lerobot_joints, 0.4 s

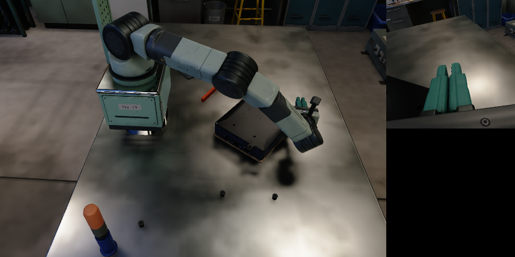R joints 29 88 25 56 52 78 44, 598 6 115, 11 98 -14, 99 -12 0, 6. Camera 266 -872 831, -5 70 -71, 100 7 -1
{"j1.pos": 29.5, "j2.pos": 87.5, "j3.pos": 25.3, "j4.pos": 56.1, "j5.pos": 51.8, "j6.pos": 78.2, "j7.pos": 44.0, "grip.pos": 6}

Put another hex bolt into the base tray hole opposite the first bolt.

{"j1.pos": 28.7, "j2.pos": 90.3, "j3.pos": 25.0, "j4.pos": 51.9, "j5.pos": 51.4, "j6.pos": 79.2, "j7.pos": 44.5, "grip.pos": 4}
